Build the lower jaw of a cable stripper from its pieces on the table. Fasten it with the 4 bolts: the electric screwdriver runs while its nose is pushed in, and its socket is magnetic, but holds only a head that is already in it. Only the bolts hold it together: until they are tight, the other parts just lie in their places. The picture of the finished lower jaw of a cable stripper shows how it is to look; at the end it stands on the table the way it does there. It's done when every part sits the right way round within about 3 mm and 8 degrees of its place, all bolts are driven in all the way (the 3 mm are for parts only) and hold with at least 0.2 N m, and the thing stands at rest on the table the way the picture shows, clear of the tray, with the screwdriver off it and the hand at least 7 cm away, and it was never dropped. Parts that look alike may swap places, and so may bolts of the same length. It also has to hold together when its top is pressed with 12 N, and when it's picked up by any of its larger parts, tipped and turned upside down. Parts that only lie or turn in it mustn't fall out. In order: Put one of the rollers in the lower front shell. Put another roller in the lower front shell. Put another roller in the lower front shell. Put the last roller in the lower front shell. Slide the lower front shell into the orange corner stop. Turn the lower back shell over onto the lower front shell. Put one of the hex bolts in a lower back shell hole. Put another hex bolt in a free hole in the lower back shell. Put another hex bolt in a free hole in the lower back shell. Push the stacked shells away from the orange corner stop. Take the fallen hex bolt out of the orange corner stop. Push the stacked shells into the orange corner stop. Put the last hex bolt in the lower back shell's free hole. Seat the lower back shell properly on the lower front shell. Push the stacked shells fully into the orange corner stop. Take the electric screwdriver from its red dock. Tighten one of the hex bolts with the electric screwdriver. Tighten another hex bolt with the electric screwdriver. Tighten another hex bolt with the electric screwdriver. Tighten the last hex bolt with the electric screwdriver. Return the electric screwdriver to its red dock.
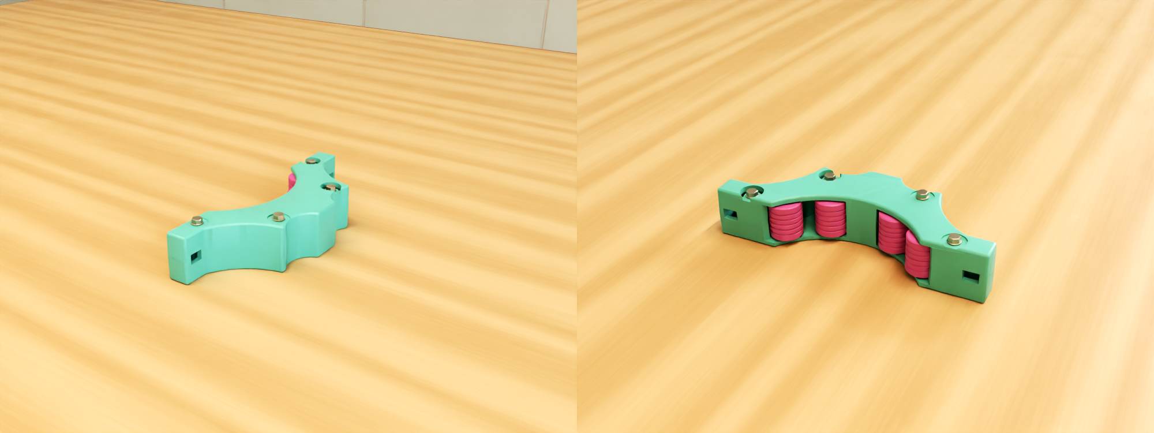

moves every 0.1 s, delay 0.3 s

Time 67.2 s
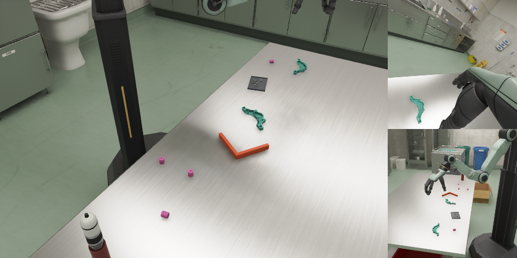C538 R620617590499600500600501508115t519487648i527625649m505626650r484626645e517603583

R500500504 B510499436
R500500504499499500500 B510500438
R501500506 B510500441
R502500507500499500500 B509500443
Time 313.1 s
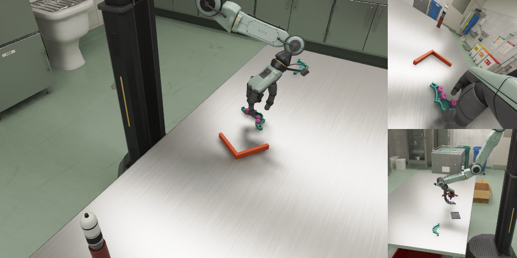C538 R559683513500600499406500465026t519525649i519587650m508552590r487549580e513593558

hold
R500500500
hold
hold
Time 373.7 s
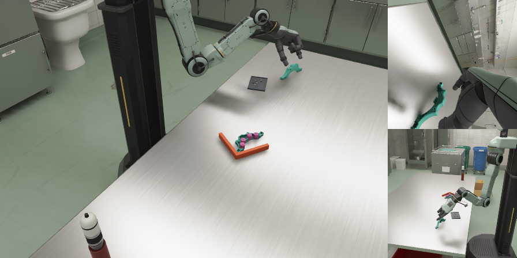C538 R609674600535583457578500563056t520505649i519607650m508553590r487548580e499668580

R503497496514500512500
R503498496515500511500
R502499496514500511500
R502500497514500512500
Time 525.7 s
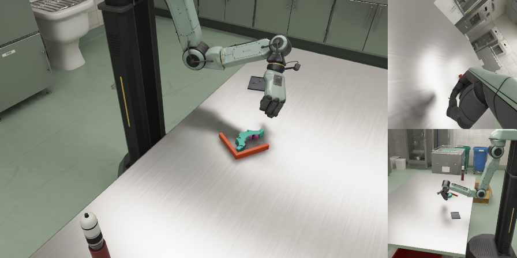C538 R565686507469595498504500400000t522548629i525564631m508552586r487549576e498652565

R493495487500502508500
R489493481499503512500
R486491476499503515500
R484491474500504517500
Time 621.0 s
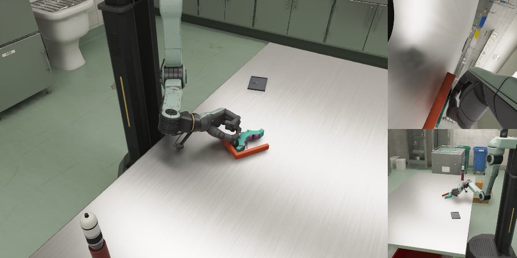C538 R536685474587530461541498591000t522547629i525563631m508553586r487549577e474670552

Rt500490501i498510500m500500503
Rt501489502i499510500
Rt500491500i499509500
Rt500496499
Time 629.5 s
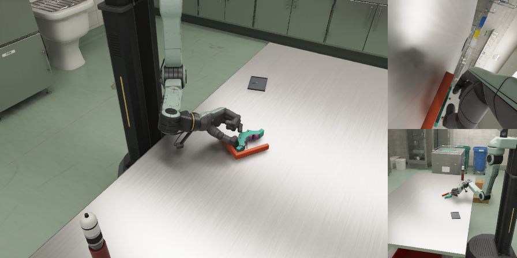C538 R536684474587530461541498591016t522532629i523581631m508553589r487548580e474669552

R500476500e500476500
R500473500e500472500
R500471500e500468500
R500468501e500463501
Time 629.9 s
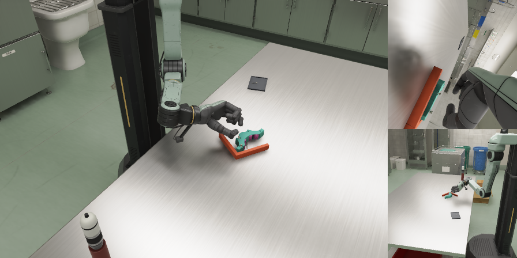C538 R536674474587530461541498591016t522532629i523581631m508553589r487548580e474659552

R500466501e500458501
R500464500e500451501
R500464500e500445502
R500463500e500438503
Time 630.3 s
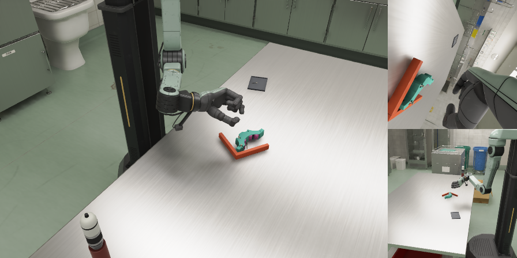C538 R536660474587530462541498591016t522532629i523581631m508553589r487548580e474649552

R500463500e500432504
R501464500e500426505
R501465501e500421507
R500466501e500417508
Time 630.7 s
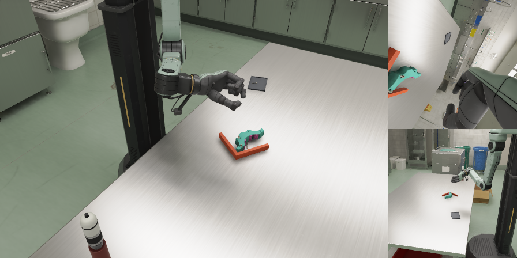C538 R536644474587530462541498591016t522532629i523581631m508553589r487548580e474639550

R500469500e500414509
R500472500e500412510
R500474500e500412511
R500478500e500413512
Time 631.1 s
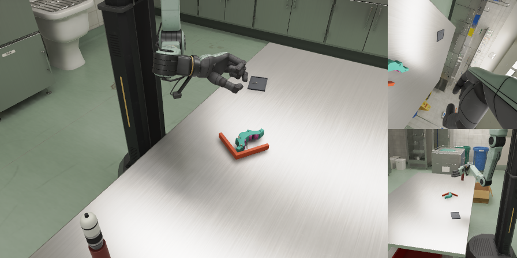C538 R536629474587530462541498591016t522532629i523581631m508553589r487548580e474629549

R500482500e500416512
R500486501e500420512
R500489501e500427512
R500493500e500435510
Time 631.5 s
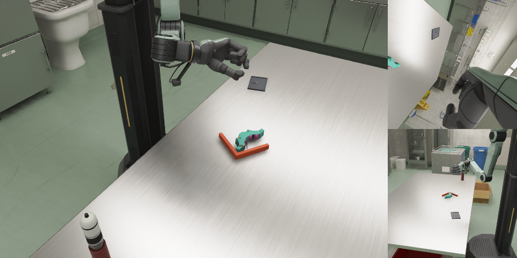C538 R536619474587530462541498591016t522532629i523581631m508553589r487548580e474619549

Re500444509
R500500501e500454508
Re500464506
Re500473504
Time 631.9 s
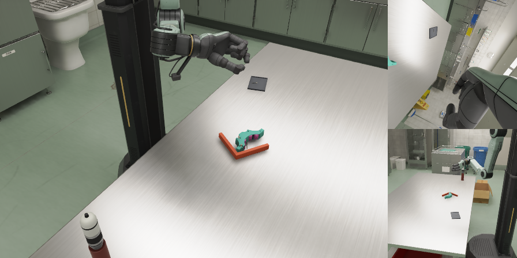C538 R536615474588530462540498591016t522532629i523581631m508553589r487548580e474609550

Re500483502
hold
hold
R501501503500500501500
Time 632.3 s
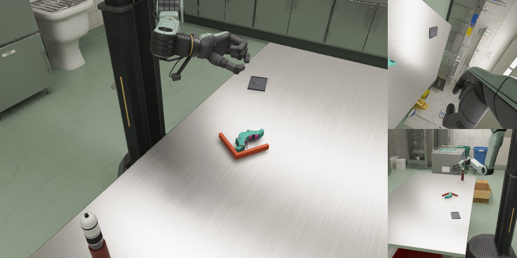C538 R536616474588529462541498591016t522532629i523581631m508553589r487548580e474600552

R502504508501499503500t500501500i500499500
R505510516503499506500t500504500i500495500
R508516525505499509500t500508500i501492500
R510521533505498512500t500509500i501494500
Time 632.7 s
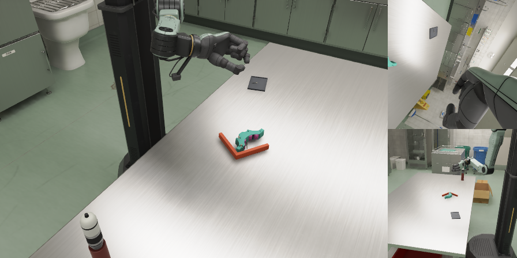C538 R537617475587532462540498592016t522532629i523581631m508553589r487548580e474600553

R512524538506497514500t500507500i501494500
R513525539507497515500t500497499i500497499r500500499
R514525539507497515500t501501497i501492496m500500497r500501497
R514525538506497515500t501508494i502487493m500500496r500500496
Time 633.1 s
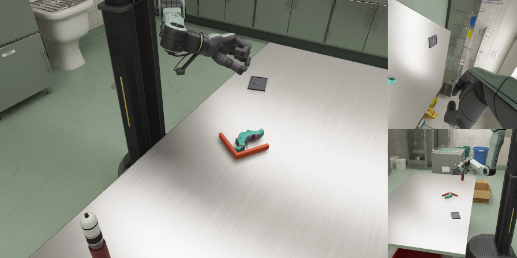C538 R541627489581549468538498592002t522541629i524573631m508553589r487548580e475602563

R513525538506497515500t502513494i503486493m500500496r500500496
R513525539506497515500t501511496i501491496m500500496r500500497
R514526540506497515500t499496503i498509505m500499504r500500504
R514527540506497515500t499496504m500499505
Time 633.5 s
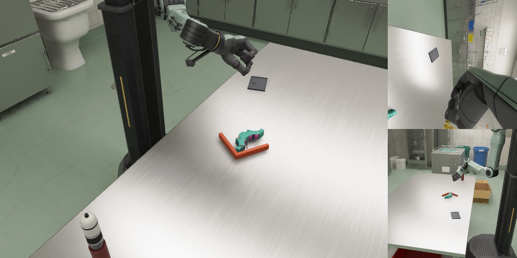C538 R546639507568569476535498594000t523546624i526561625m508553585r487548576e474602571

R514527539506497515500
R515526538506497515500m500501502
R515525539506497515500
R514526539506497515500
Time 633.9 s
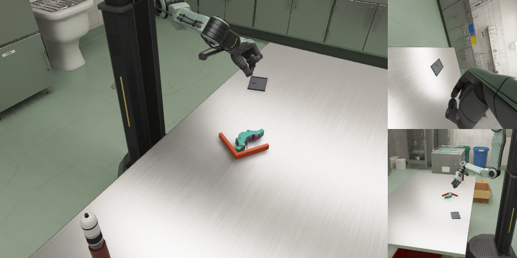C538 R551652525550585485531499595000t522543628i524570630m508552589r487548580e472602575

R515527539506498515500
R515526539506498515500
R515526538506497515500
R515526537506497514500
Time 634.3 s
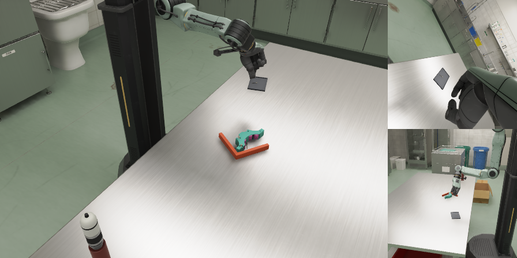C538 R557664543528596493528499596000t522543629i524570630m508552590r487548580e474602573

R514527538505497514500
R514527538505497514500
R514526536505498514500
R513524530504498512500
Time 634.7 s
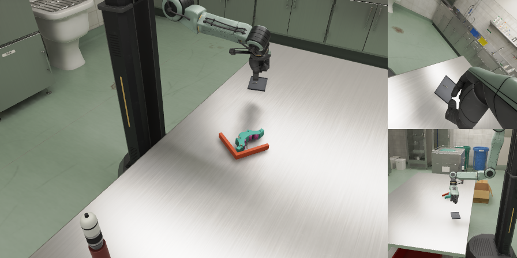C538 R562677560504600500524498597000t522543629i524570630m508553590r487548580e483602568

R511521524504498509500
R507516516503499505500
R503510507502500502500
R500505502
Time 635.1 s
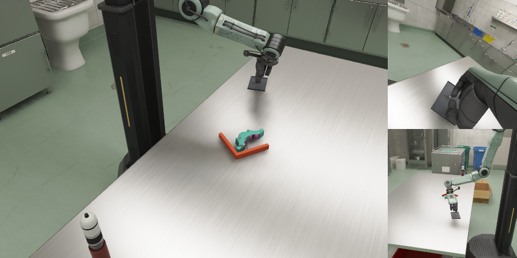C538 R566688574485599505521498598000t522543629i524570630m508553590r487548580e499599565

R500502500
hold
hold
hold
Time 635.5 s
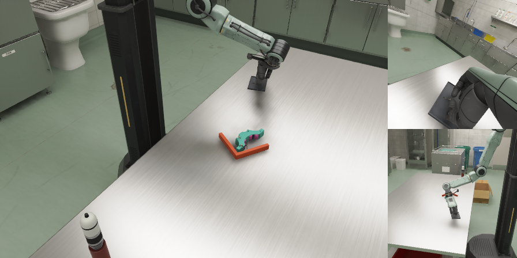C538 R567691576483598507521497598000t522543629i524570630m508553590r487548580e503598564

hold
hold
hold
hold
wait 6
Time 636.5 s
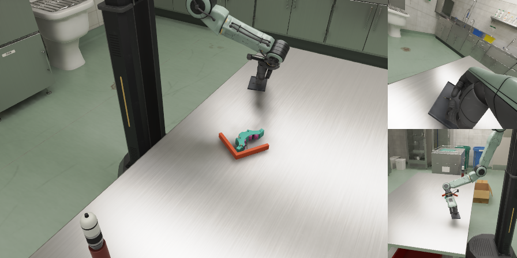C538 R567691576483598507521497598000t522543629i524570630m508553590r487548580e503598564

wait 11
R499500501
R498501502
R497502503499499501500
R496503504
R497505503
R498506502
R499505500
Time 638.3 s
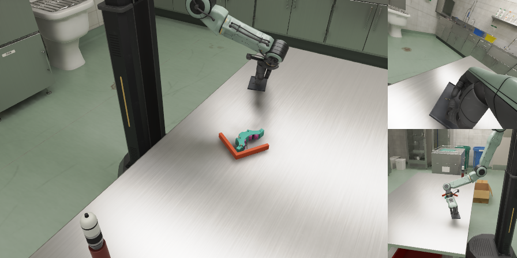C538 R565692577482598506520498598000t522543629i524570630m508553590r487548580e502598565

R500504499
R500503499
hold
hold
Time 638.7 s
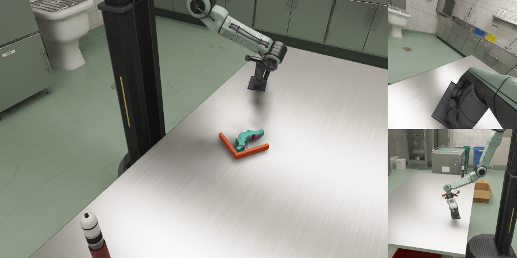C538 R565694577482598506520498598000t522543629i524570630m508553590r487548580e503598564

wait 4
Rt500501500i500499500
Rt500505500i500496500
Rt500505500i500495500
Rt500504500i500495500
Rt500504500i501495500
Rt500500499i500499499m500500499
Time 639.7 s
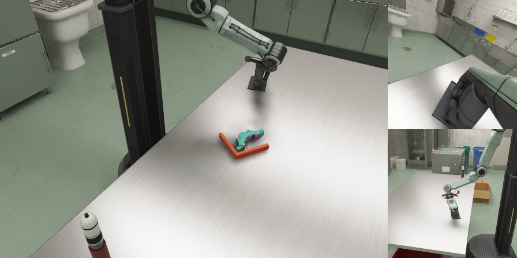C538 R565694577482598506520498598000t522546629i524568631m508553590r487548580e503598564

Rt501502498i501497498m500500497r500500497
Rm500499496r500500496
Rm500500496
Rm500500496r500500496
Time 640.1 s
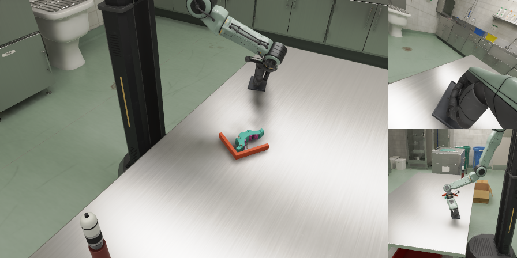C538 R565694577482598506520498598000t522548628i525565630m508553589r487548580e503598564

Rm500500496
Rm500500496r500501497
hold
Rr500501498
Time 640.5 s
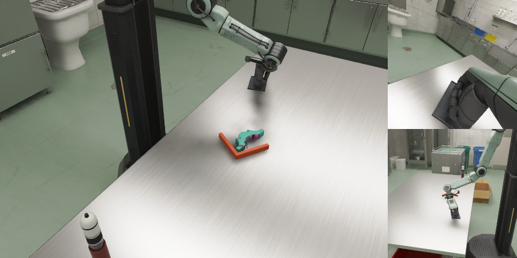C538 R565694577482598506520498598000t523548628i526564630m508552584r487548574e503598564

hold
hold
hold
hold
hold
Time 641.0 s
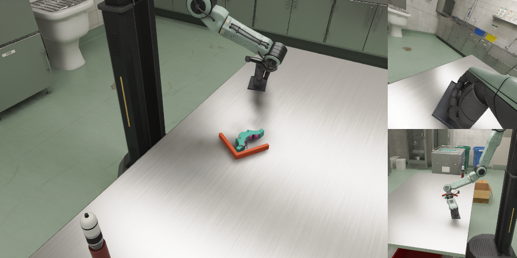C538 R565694577482598506520498598000t523548628i526564630m508552581r487550571e503598564

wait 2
Rt500502500
R500498500i500499500r500500501
R500496500500501500500t500501500m500500501
R499494499501504502500m500500502r500500502
R499493499501507504500m500500503r500500502
R499494498502510506500r500500503
R499495497502513508500m500500502
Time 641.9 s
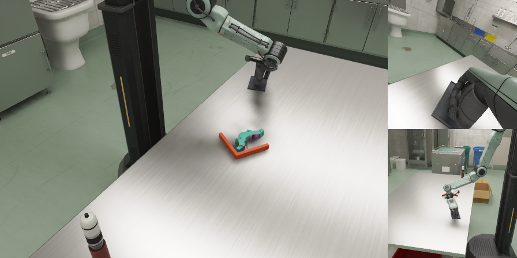C538 R565693577482598506522498598000t523549628i525564631m508552581r487550572e502598564

R499496496502515508500m500500502r500499502
R498497497503516508500
R498498497503516509500
R499498497503515509500m500500501r500500501
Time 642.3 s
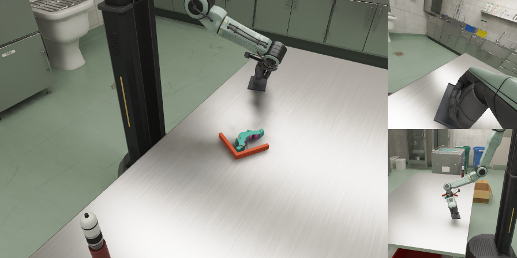C538 R564690576474596513538498592000t523549628i525564631m508552584r487550575e500598564

R501497497503515509500
R501496497504515509500
R500496497504515509500
R500496496504516509500
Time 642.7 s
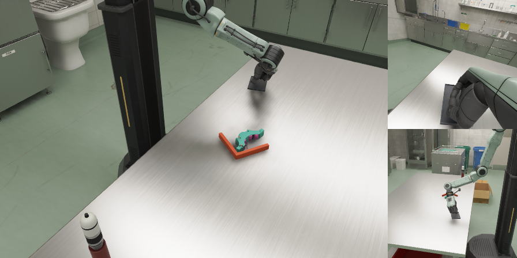C538 R563689576465591525559501580000t523549628i525564631m508552586r487549576e499598562

R501496496504515509500
R502497496504515509500m500500501
R502497497505515509500
R502496496505515509500
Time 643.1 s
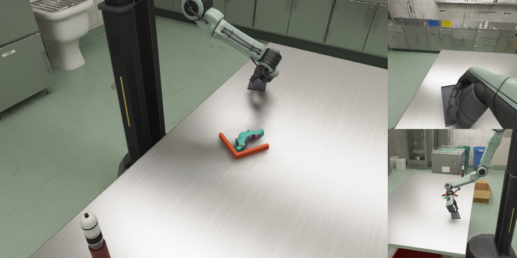C538 R563687575461584537575505566000t523549628i525564631m508552586r487549577e498599562

R502496495505515509500
R502496496505515509500
R502496496505514509500
R503496495506514509500
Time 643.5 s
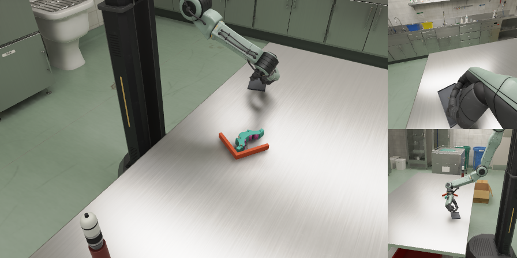C538 R564685574460574554588514546000t523549628i525564631m508552587r487549577e496599560

R504496494506515509500
R504496493506514509500
R503495493506514509500
R504495493507514509500
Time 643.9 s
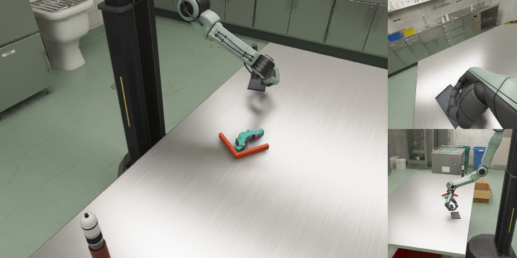C538 R566682572464563569593524527000t523549628i525564631m508552587r487549577e495599560

R504496494507514509500
R504496493507514508500
R503495493507514508500
R504495491507514509500
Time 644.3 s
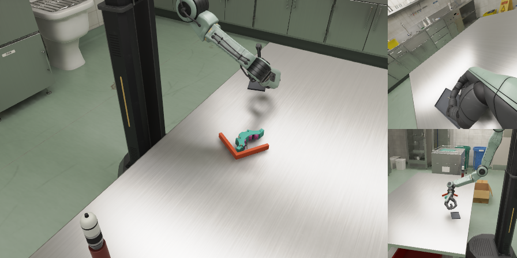C538 R568680570473551582593535509000t523549628i525564631m508552587r487549577e494599559

R504495491508514509500
R504496490509514509500
R504497490508514508500
R505496490508514508500
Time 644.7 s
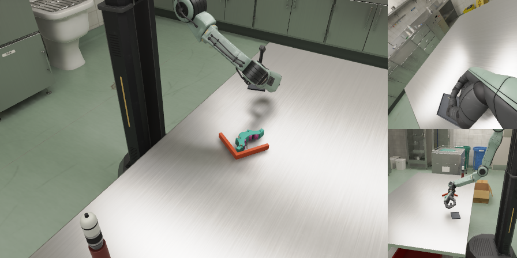C538 R570678567484540590589546496000t523549628i525564631m508552587r487549577e492600559

R504496489509513508500
R504497489509513508500
R504497488509513508500
R502497487510513508500
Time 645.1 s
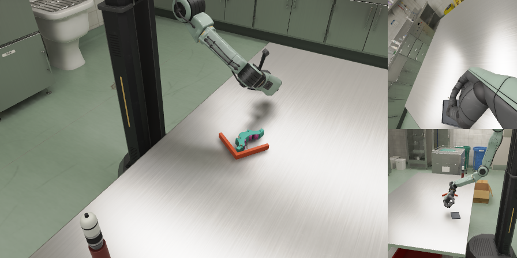C538 R573675562502525597578560483000t523549628i525564630m508552587r487549577e491600558

R502496487510513508500
R502497487510513508500
R502497487510513508500
R501497486510513508500
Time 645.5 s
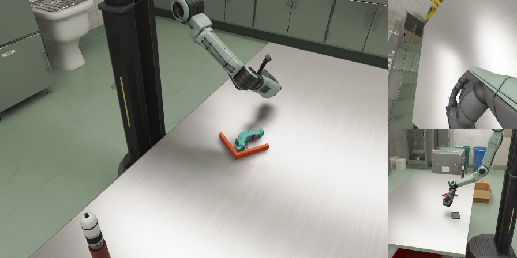C538 R575673556520511597566572478000t523549628i525564630m508552587r487549577e489600558

R501497486510513507500
R501498486511513507500
R501498485511513507500
R501498485511513507500
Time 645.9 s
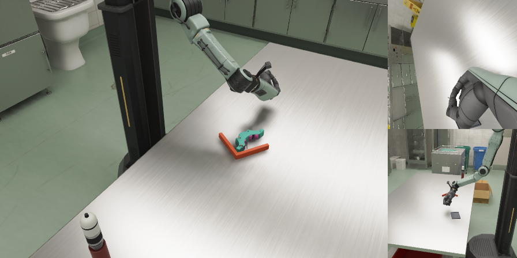C538 R577671550538500592552583479000t523549628i525564630m508552587r487549577e487600558

R500499485511512506500
R499499484512512506500
R499499484512512506500
R499500485512512506500
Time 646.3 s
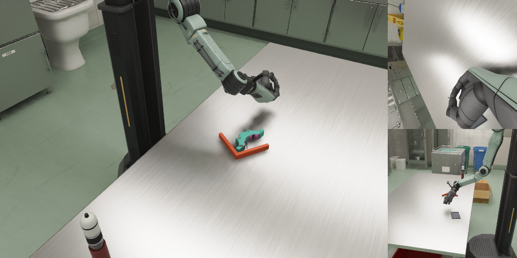C538 R578670543556490582539591484000t523549628i525564630m508552587r487549577e486600558

R498500485512512506500
R498500484512512506500
R497500483513513505500
R496500484513512505500
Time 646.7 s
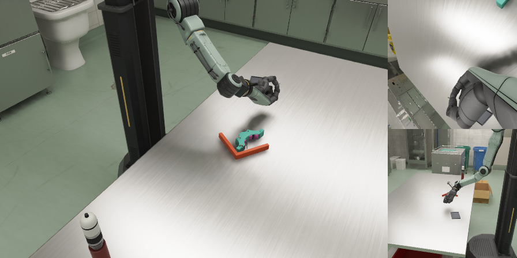C538 R578669535571482568528596496000t523549628i525564630m508552587r487549577e485600558

R495500484513512505500
R495500484513512505500
R495501484513511505500
R496501484513511504500
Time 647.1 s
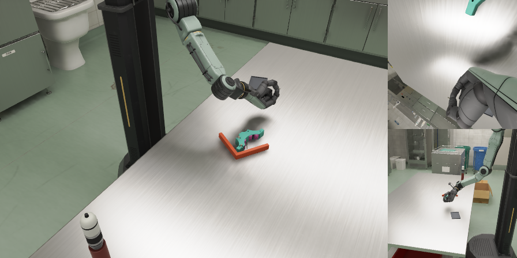C538 R577669527584477549520597511000t523549628i525564630m508552587r487549577e483601558

R495501484513512504500
R494502485514512504500
R493502485514511503500
R493502485514511503500
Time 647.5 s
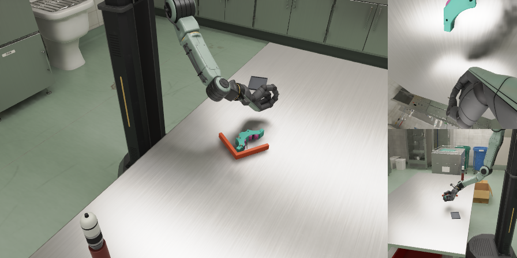C538 R575670519593476528516595527000t523549628i525564630m508552587r487549577e482601558

R493502486514511503500
R492502486514511503500
R492502486514511502500
R491503487514511502500
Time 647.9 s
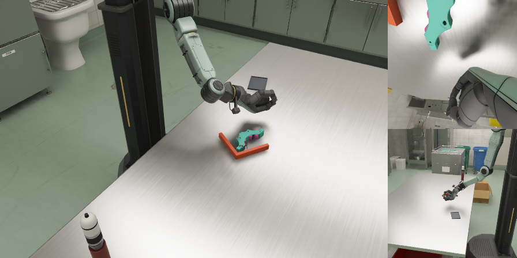C538 R573671511597477507518588544000t523549628i525564630m508552587r487549577e481601558

R490504487515511502500
R491503487515511502500
R491503487514511501500
R490503488514511501500
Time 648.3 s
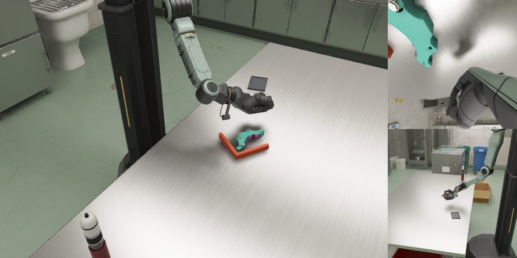C538 R569672504597482486523577559000t523549628i525564630m508552587r487549577e480601559

R489503489515510501500
R489503489515510500500
R489502489515511500500
R489503489515510500500
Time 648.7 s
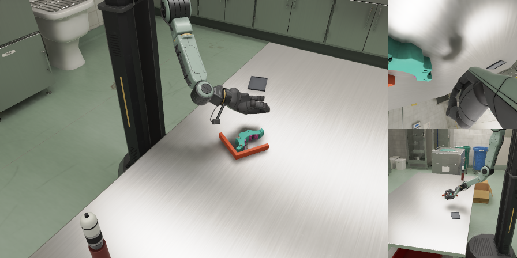C538 R565674498594489468531565569000t523549628i525564630m508552587r487549577e479601559

R489504490515510499500
R489504490515510499500
R488503491515510499500
R487502491515510499500
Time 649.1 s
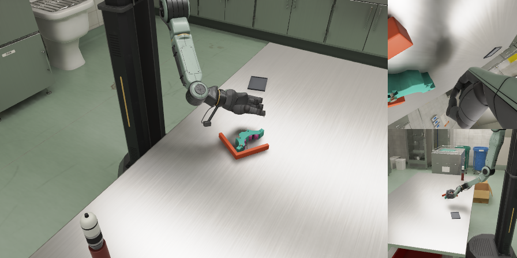C538 R559676492587500451544545578000t523549628i525564630m508552587r487549577e478601560

R488503492515510498500
R488503492515510498500
R492502495510507499500
hold
